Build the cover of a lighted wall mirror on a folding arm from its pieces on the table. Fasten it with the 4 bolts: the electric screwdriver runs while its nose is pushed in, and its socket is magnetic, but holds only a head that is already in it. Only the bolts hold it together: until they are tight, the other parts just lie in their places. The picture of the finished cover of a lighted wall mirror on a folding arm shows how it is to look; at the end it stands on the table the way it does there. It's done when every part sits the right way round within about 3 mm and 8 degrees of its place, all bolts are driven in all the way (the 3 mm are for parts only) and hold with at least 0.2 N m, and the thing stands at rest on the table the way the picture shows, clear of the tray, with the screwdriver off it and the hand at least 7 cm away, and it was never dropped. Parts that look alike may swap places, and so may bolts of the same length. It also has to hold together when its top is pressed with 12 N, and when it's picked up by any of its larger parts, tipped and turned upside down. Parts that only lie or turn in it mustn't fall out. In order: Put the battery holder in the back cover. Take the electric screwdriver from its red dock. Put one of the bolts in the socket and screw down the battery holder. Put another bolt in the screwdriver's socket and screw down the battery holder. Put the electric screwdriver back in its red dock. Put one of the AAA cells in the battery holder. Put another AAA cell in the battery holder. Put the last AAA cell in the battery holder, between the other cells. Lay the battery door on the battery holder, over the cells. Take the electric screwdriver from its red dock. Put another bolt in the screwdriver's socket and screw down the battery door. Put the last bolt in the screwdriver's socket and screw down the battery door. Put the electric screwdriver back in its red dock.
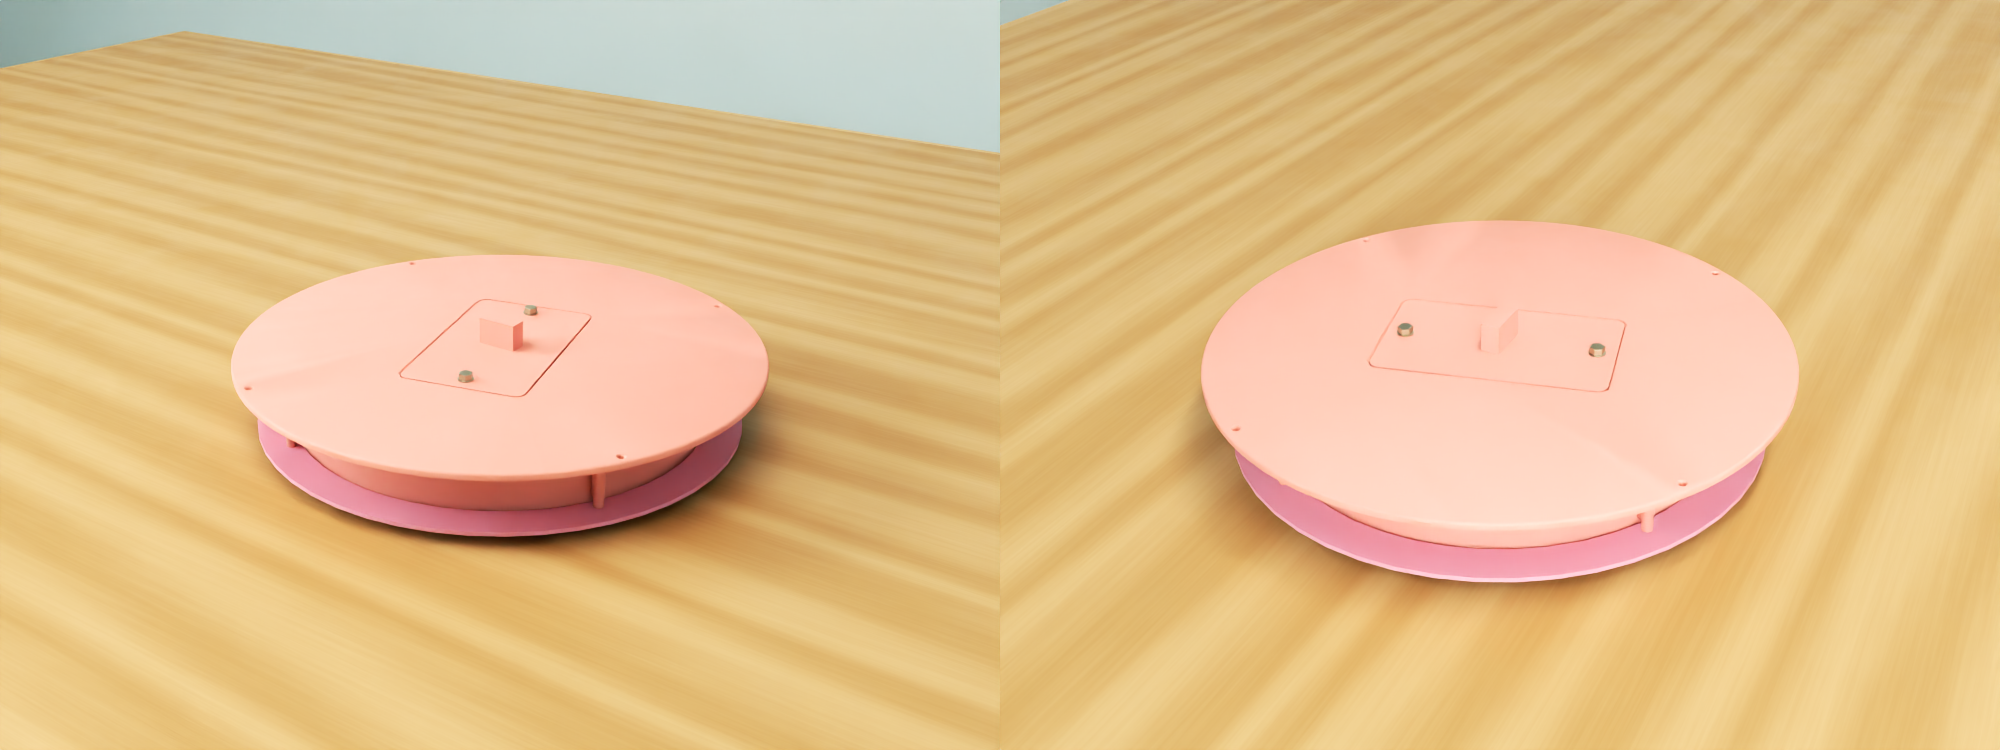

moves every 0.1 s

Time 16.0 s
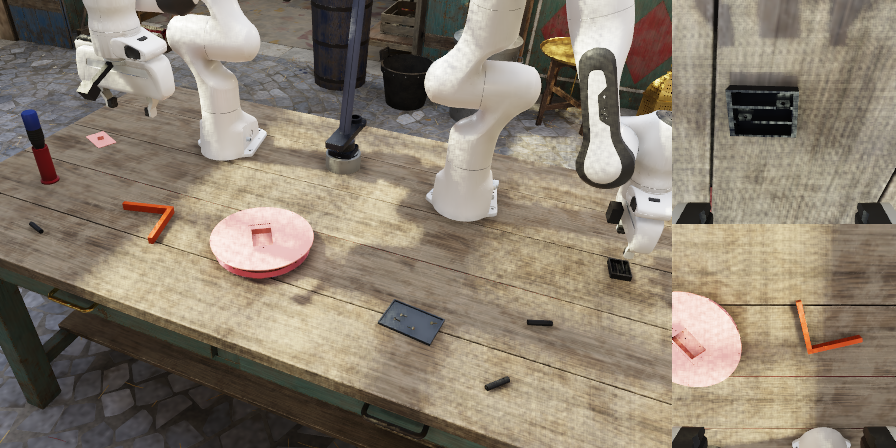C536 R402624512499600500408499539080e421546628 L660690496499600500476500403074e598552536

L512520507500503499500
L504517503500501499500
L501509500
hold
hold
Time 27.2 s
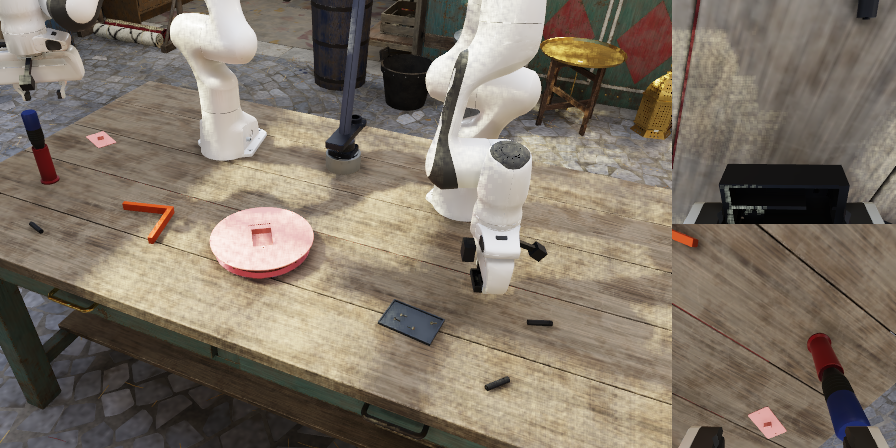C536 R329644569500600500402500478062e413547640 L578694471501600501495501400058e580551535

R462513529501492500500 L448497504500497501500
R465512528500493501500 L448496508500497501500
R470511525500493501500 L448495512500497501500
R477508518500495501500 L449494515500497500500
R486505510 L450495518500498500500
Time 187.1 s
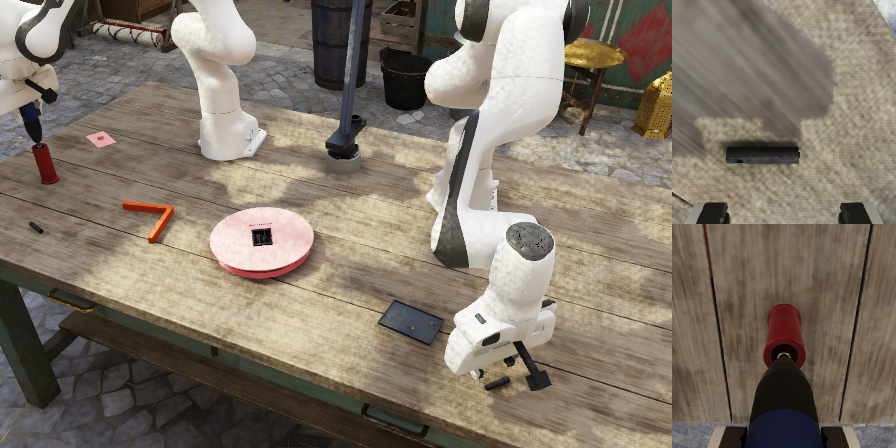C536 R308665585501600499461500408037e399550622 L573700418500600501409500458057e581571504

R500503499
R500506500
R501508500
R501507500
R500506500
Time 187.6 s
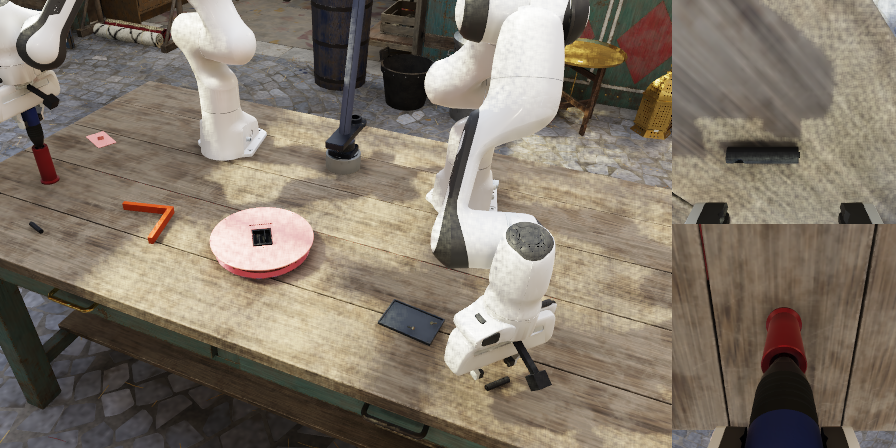C536 R308669585501600499461500408037e398550620 L573700418500600501409500458057e581571504

R499506500
R500506500
R500506500500500500521
R500503500
hold
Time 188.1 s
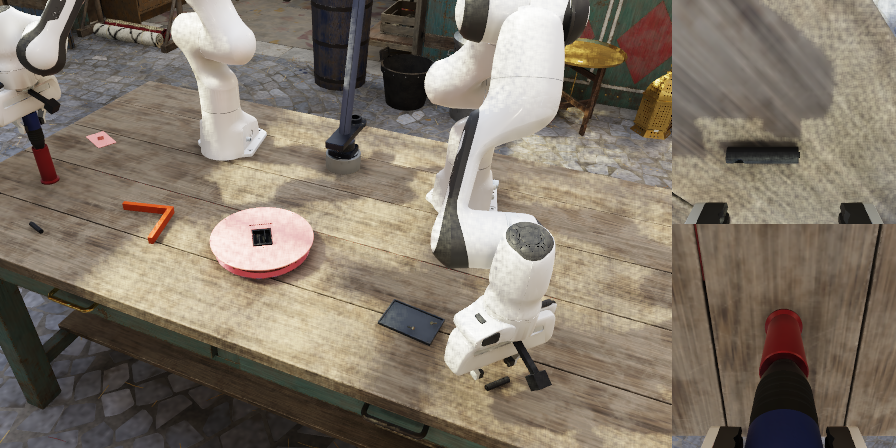C536 R307672585501600499461500408050e396551618 L573700418500600501409500458057e581571504

hold
hold
hold
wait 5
Re498500503
hold
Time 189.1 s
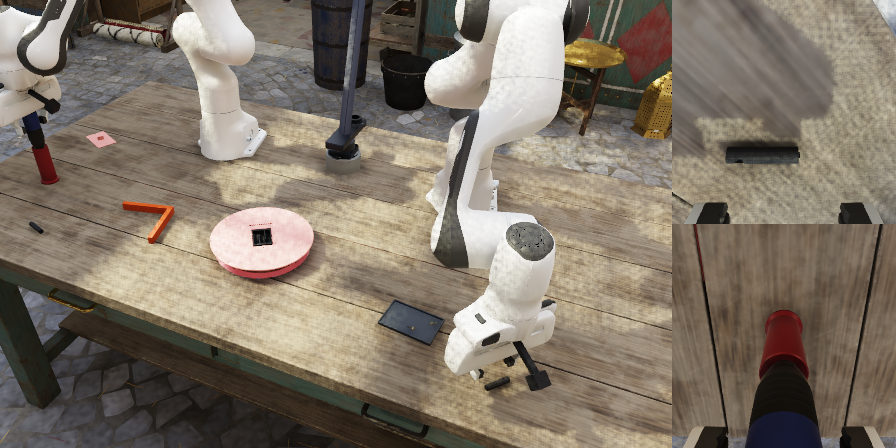C536 R308672585501600499461500408058e396551618 L573700418500600501409500458057e581571504

hold
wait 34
L500500500500500500460
L501502501500500500460
L503505502500500499460
L504508503
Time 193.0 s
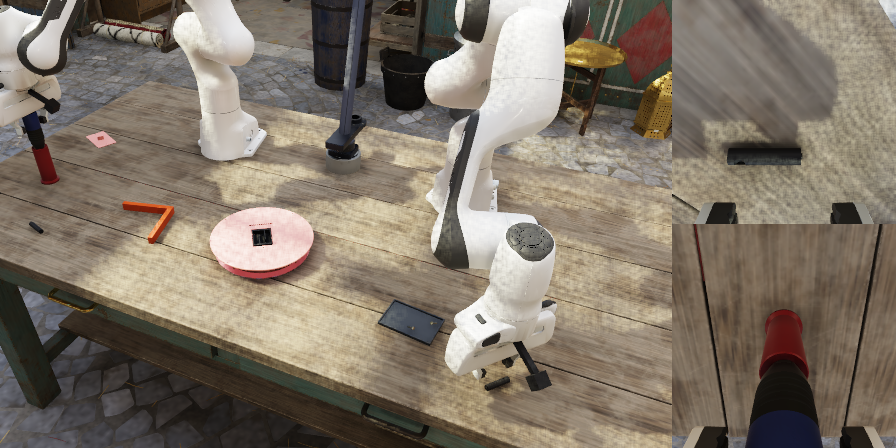C536 R308672585501600499461500408058e396551619 L574701418500600501409500458041e581571503

L503509502499500500466
L504510502
L504510502
L504509502
L503508502
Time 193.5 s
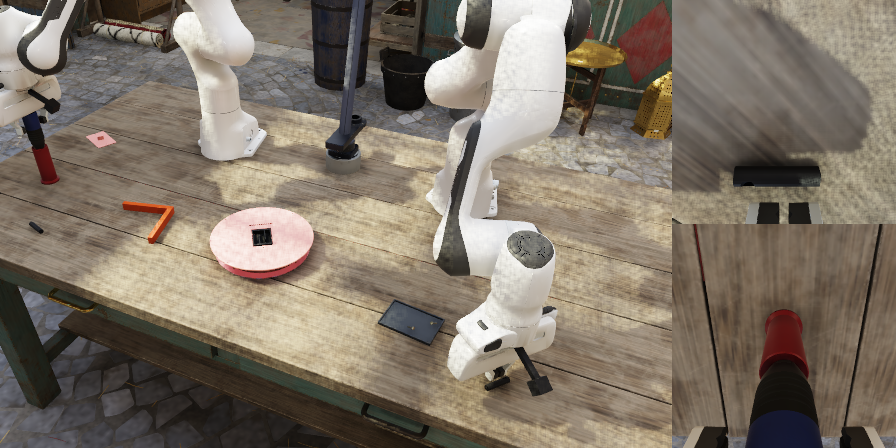C536 R308672585501600499461500408058e396551619 L575706419500600500409500458005e581573501

L503507501
L501505500
L500502500
L499502500
L500502500
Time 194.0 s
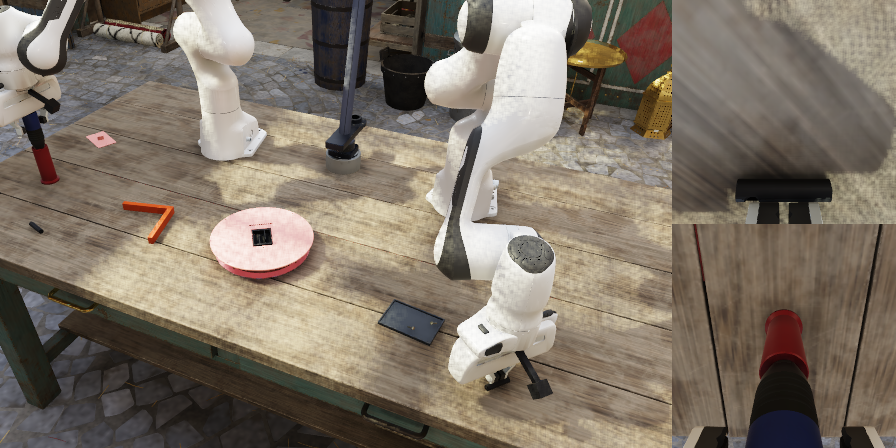C536 R308672585501600499461500408058e396551619 L576708420500600500409500458005e581575500

L500503500
hold
hold
L501502500
L501502498
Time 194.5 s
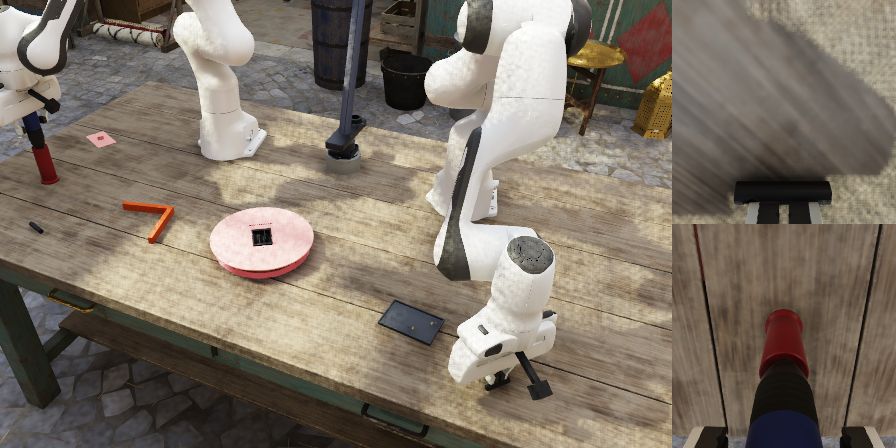C536 R308672585501600499461500408058e396551619 L576709419500600500409500458005e581575500

L502502496
L503502495
L503502495
L503502495
L503502495
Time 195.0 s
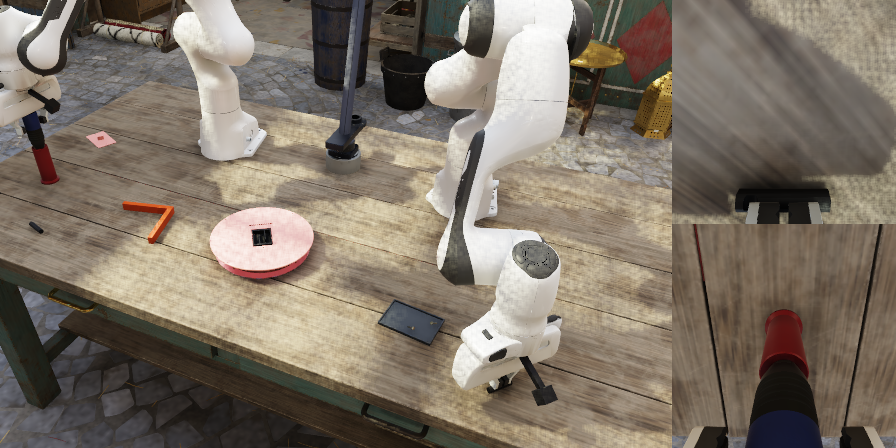C536 R308672585501600499461500408058e396551619 L577709417500600500409500458005e582576499

L503502495
L502502495
L502502496
L502502496
L503502495
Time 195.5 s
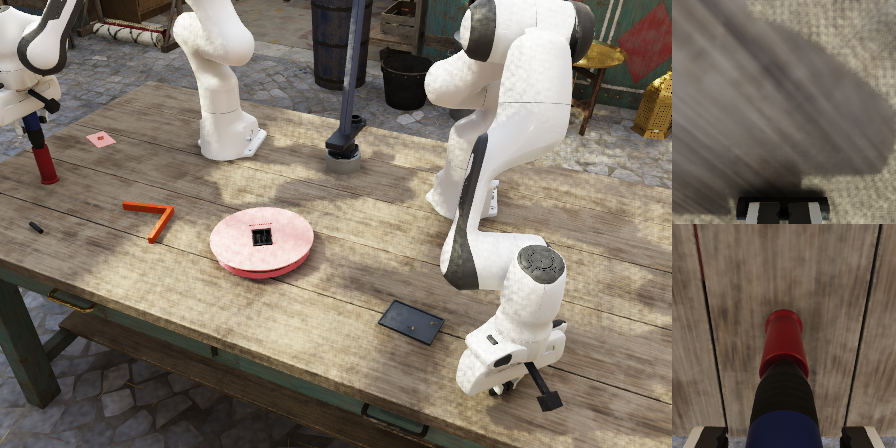C536 R308672585501600499461500408058e396551619 L579709414500600500409500458005e583578498

hold
hold
hold
L500500500
L500499500
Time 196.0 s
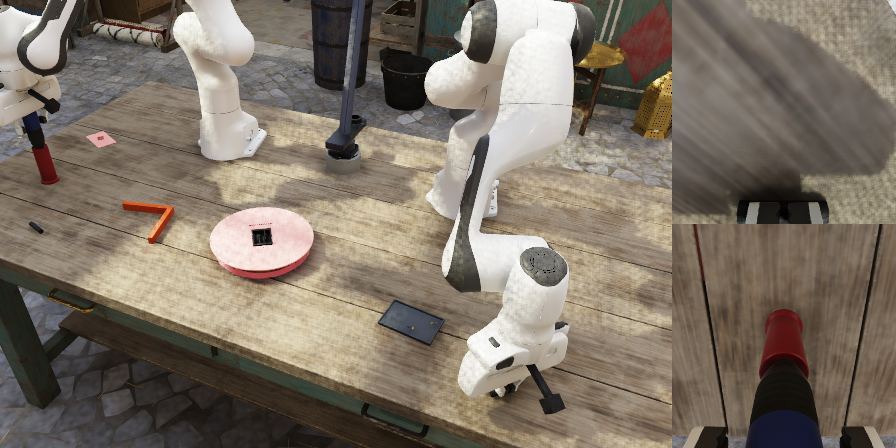C536 R308672585501600499461500408058e396551619 L579709413500600500409500458005e583578497

L500498500500500499540
L500495501500500499540
L499492502500500500540
L500491503500500500540
L498492505500500500532
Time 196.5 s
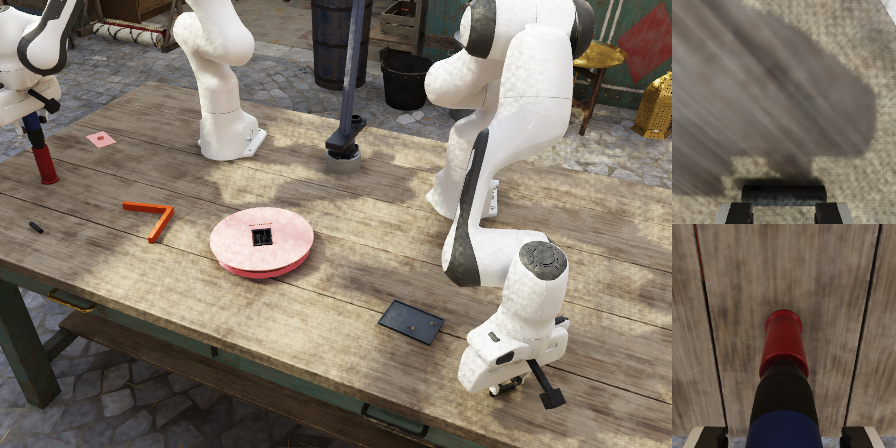C536 R308672585501600499461500408058e396551619 L579706414501600500409501458032e583576499

L498495504
hold
hold
hold
hold
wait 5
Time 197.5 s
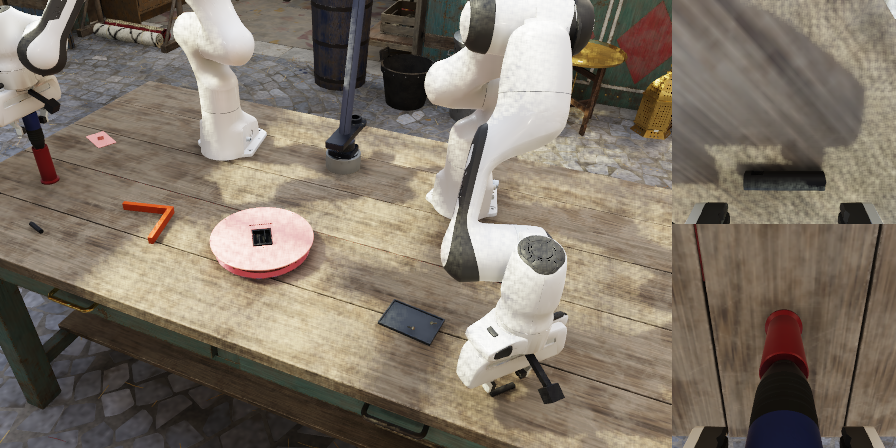C536 R308672585501600499461500408058e396551619 L578704415501600500409501458057e582575500

Le541503499
hold
hold
R500501501 L495497499
L503500500
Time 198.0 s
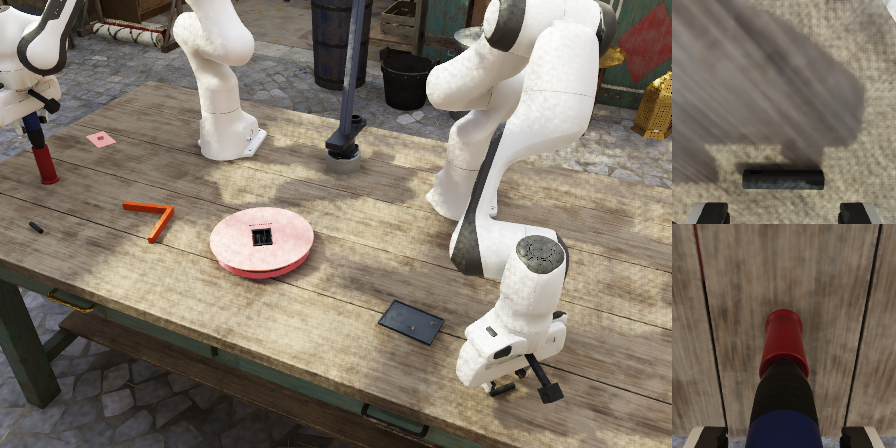C536 R308672585501600499461500408058e396551619 L578704415501600500409501458057e592575500

R500500500
L499500500
hold
hold
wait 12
L499503500499501500500
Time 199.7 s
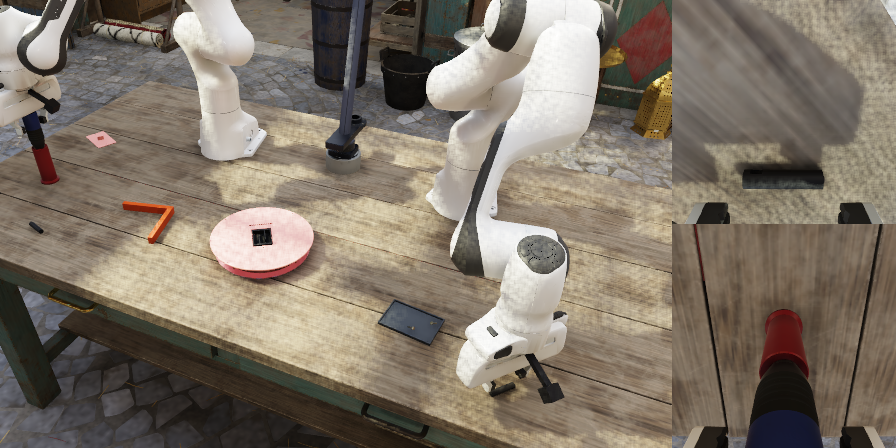C536 R308672585501600499461500408058e396551619 L578704415501600500409501458057e593575500

L498505500497501500500
L498507501496501499500
L499507500497501499500
L500508500
L500507499
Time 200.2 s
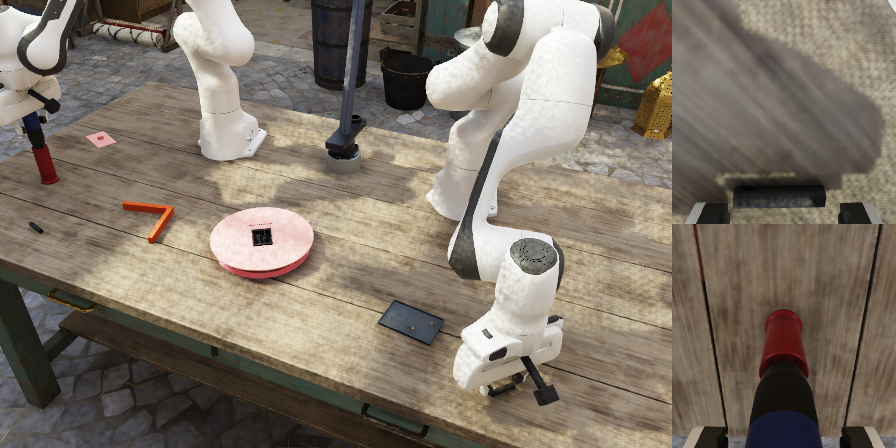C536 R308672585501600499461500408058e396551619 L578708415502600495408500460057e592577499

L499504499
L500502500500500500496
hold
hold
L500500500500500500496
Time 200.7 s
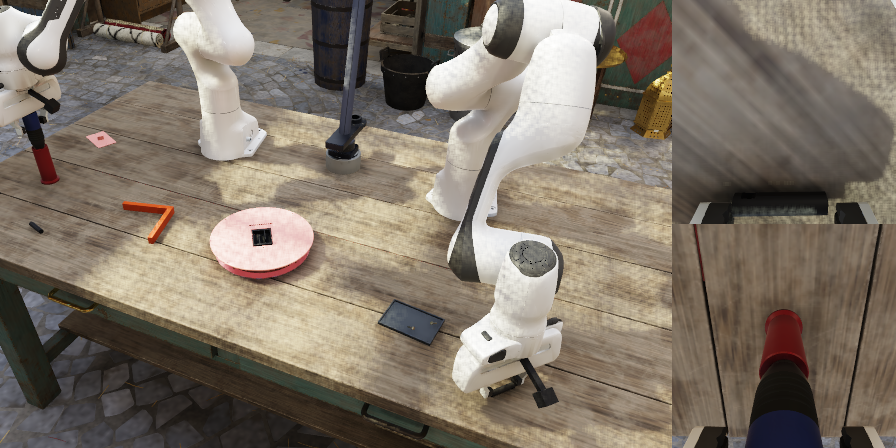C536 R308672585501600499461500408058e396551619 L578709415502600495408500460050e592578498

hold
L500500500500500500496
hold
L499500500500500500496
hold
L500500500
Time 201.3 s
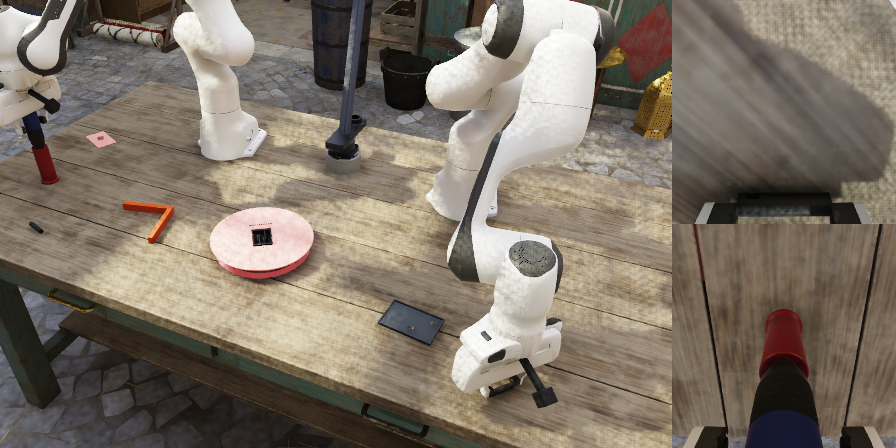C536 R308672585501600499461500408058e396551619 L578709415502600495408500460048e592578498

hold
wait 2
Le511502500
hold
hold
R500500500
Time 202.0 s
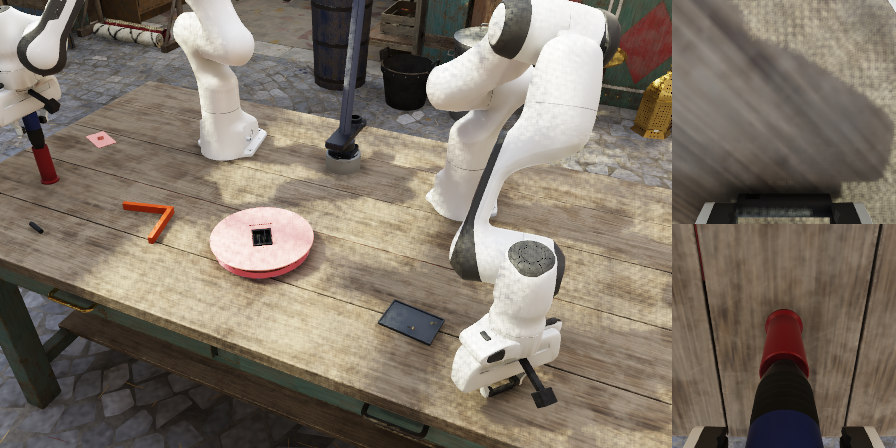C536 R308672585501600499461500408058e396551619 L577709415502600495408500460048e594578498

hold
hold
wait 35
R500497500 L499497500
R500492500 L498491501
R500484500 L494484504499499500500
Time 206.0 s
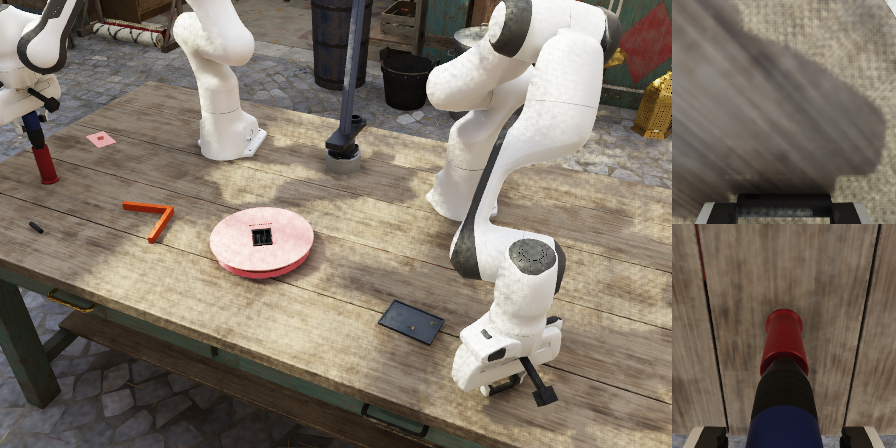C536 R308670585501600499461500408058e397551620 L577707415502600495408500460048e594577499

R500474500 L486478511500496500500
R500467499500501500503 L475478519500492501500
R501465497500502500500 L466484527500490501500
R503470491500506499500 L462492533501488500500
R504480480501512499500 L460495535501487500500
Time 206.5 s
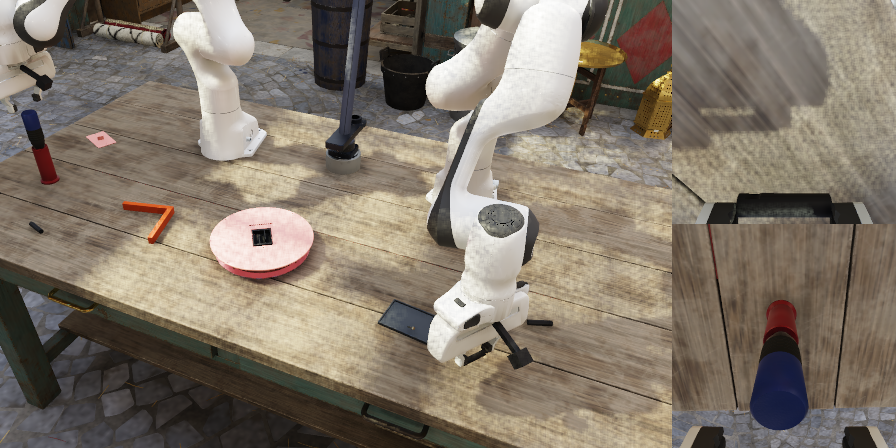C536 R308655584501600499457499410061e403548628 L564698426501600495416498446048e588567507

R507491471501516499496 L460495534501487501500
R509497468501518500500 L459496534500488501500
R510499468500518500500 L458496534500488501500
R509499466500518500500 L458496535501487501500
R508498467500518500500 L459495534501487501500
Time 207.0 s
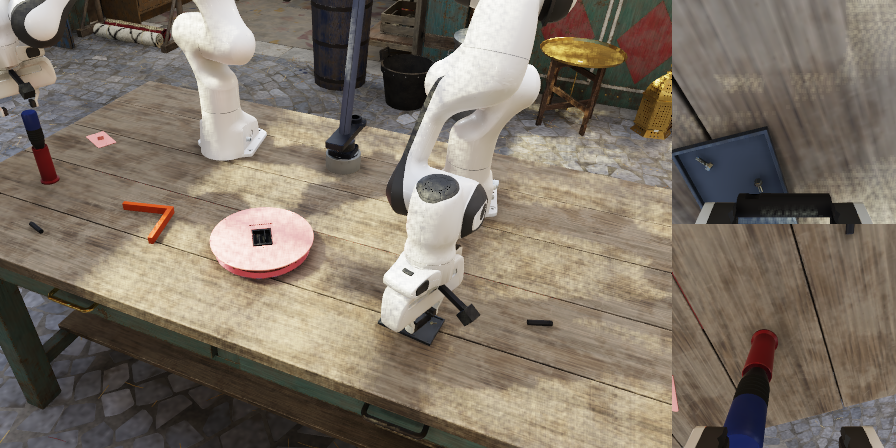C536 R313652567501600500430500429057e403548624 L542696444501600495432497427048e577561515

R509499467500518500500 L459495533500488501500
R509500467500518500500 L459496533500488501500
R509500466500518500500 L459497533500488501500
R509500465500517500500 L458498534501488501500
R509502466500517500500 L457498535501488501500
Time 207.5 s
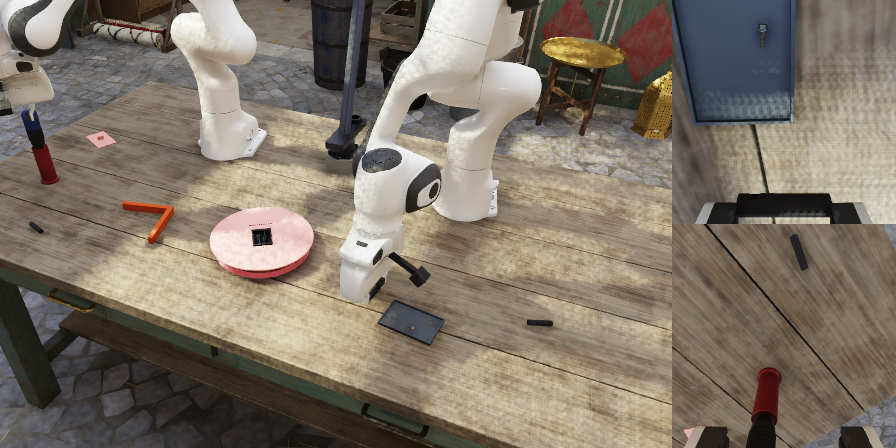C536 R318652549501600500410501457057e402550617 L520694462500600495451496413048e568558523

R508502468500518500500 L457498535500487501500
R509502470500518500500 L458497535500488501500
R509504472500518500500 L459497534501488501500
R508507475500518500500 L459495534501488501500
R506514481500518500500 L459494534500488501500
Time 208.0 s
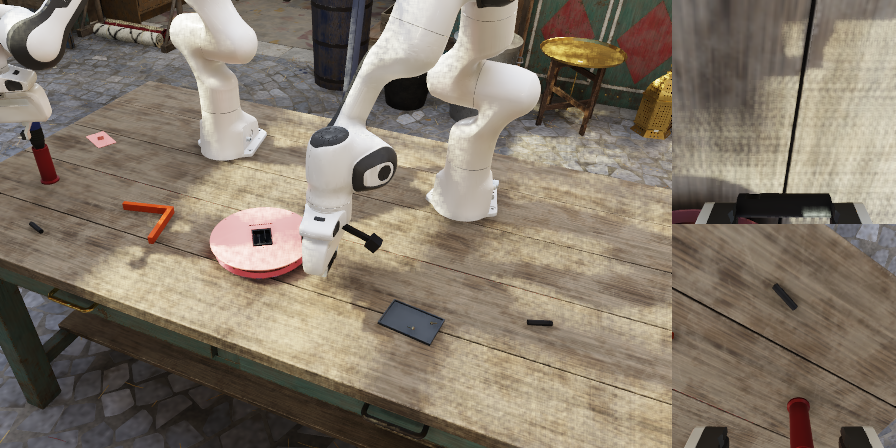C536 R322654534501600500400501490057e400552609 L497692480500600496474496404048e560558529

R504522487500517500500 L460492534500488501500
R502529492500517500500 L460493535500487501500
R502532494500518501500 L459494536500487501500
R502533495500518501500 L459496536500488500500
R502534496500518500500 L460497535501488501500
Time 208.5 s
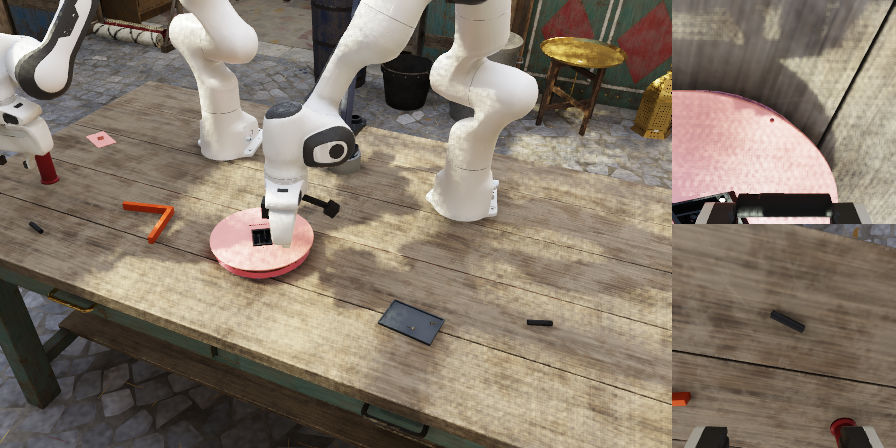C536 R324668529500600500403500524057e397557600 L475689498500600495498495400048e552558535

R502534497499518500500 L461498533501488501500
R502532497500518500500 L463499529500489501500
R502533497500517500500 L470502524500491501500
R501534496500517501500 L482506516500495501500
R501535497500516501500 L491507508500498501500
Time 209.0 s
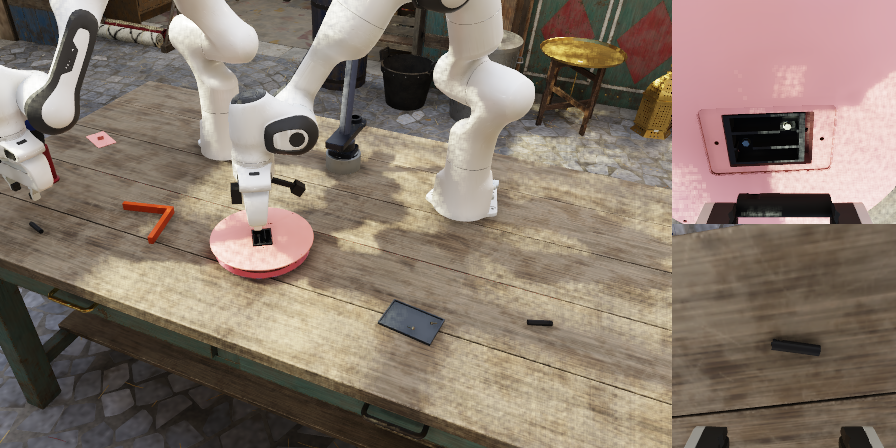C536 R325686527500600500416500555057e394564590 L459690512500600496516496401048e543562537

R501533497500512500500 L497504503
R501529498500508500500
R500522498 L500500500500500500500
R499513499
R499505500499500500500
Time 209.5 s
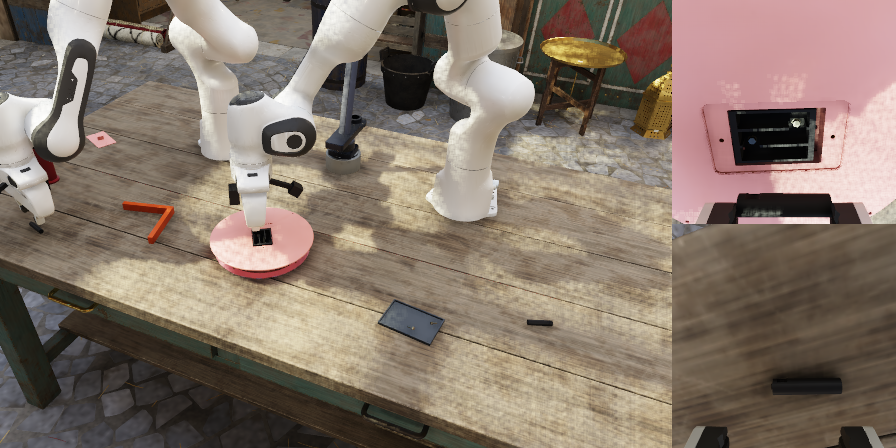C536 R325700526500600500424500566057e390571582 L458691513499600496517496402048e542563537

R500501500 L500500500500499500500
hold
hold
hold
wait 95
L500503501
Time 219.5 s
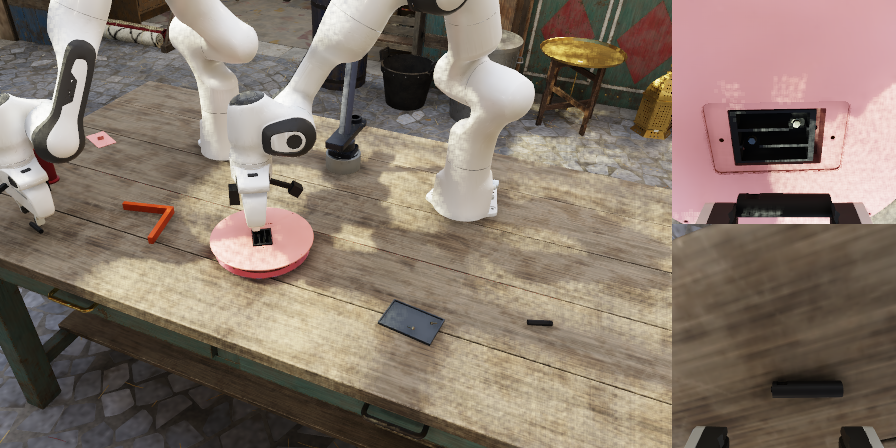C536 R325700526500600499424500566057e390571582 L458691513499600496518496402048e542563537

L499508502499500499500
L499515502497499498500
L499518502496499498500
L500517501
L500511500498500500500
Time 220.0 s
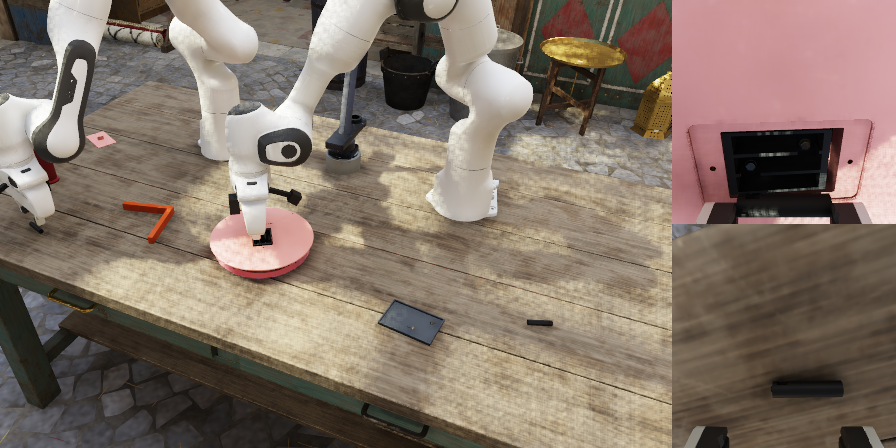C536 R325700526500600499424500566057e390571582 L457699514502600492519491402048e538567536

L500508500
L500506501
L500504501
L500502502
L500501501501500500500
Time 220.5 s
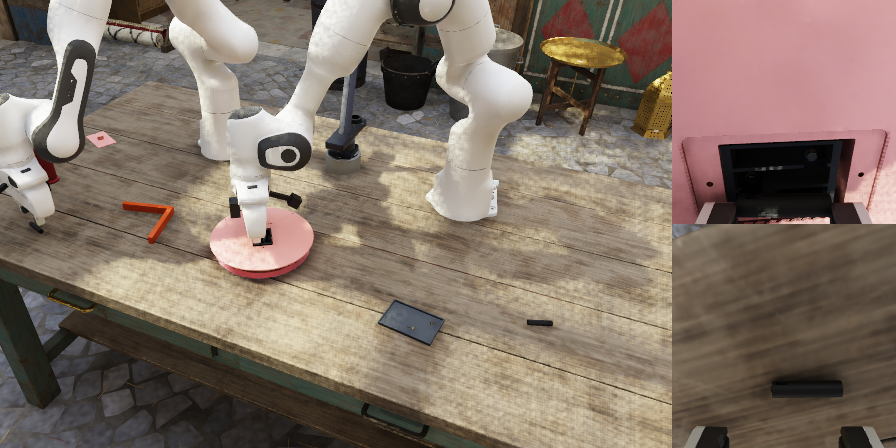C536 R325700526500600499425500566057e390571582 L457701514502600491519491402048e536568536

L500501501
L500501501502500500500
L500502501503500500500
L500503500504500501500
L500502500504500501500
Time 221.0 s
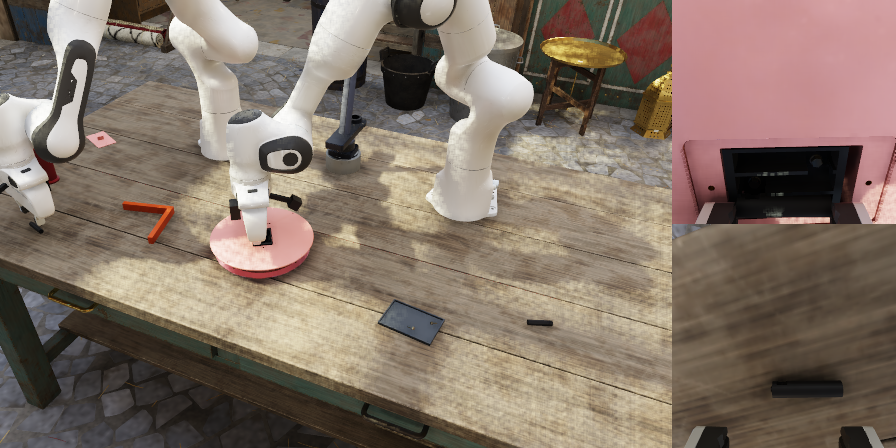C536 R325700526500600499425500566057e390571582 L457702514501600496519496402048e536569534

L500502501503500501500
L500502501503500500500
L500502501502500500500
hold
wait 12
L500500500500500500514
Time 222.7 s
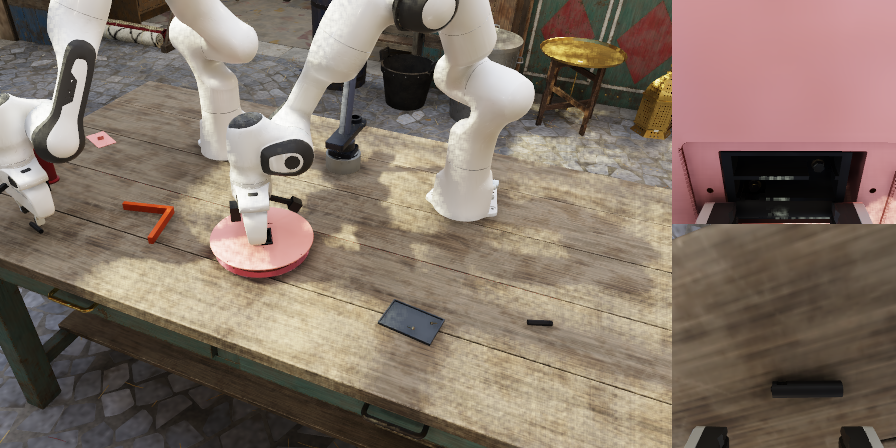C536 R325700526500600499424500566057e390571582 L457702515501600499519499402048e536569532

L500500500500500500505
hold
hold
L500499500
L500495500
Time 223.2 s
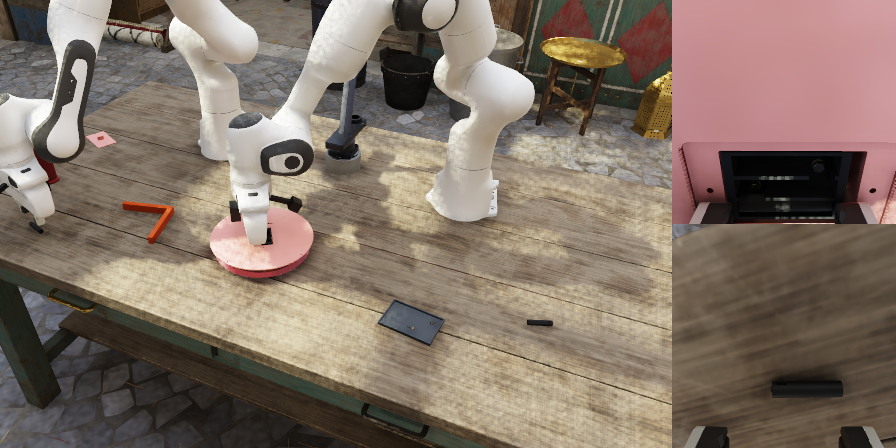C536 R325700526500600499425500566057e390571582 L457702515501600499519499402053e536569532

L500492500500500500460
L500494500501500498460
L501498500501500495461
L502500500502500491500
L502499500502500488500
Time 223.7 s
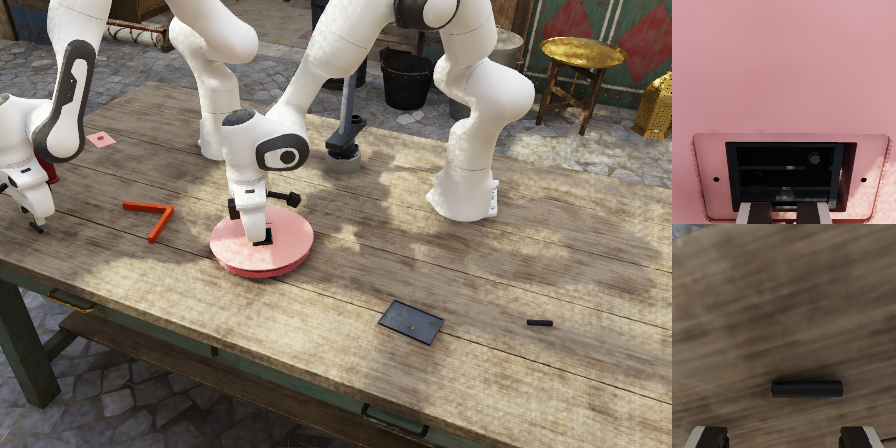C536 R325700526500600499425500566057e390571582 L458700515508600501519500402010e537569533

L503499500503500485500
L504499500503501484500
L504499500503501485500
L503499500502500488500
L502499499501500491500
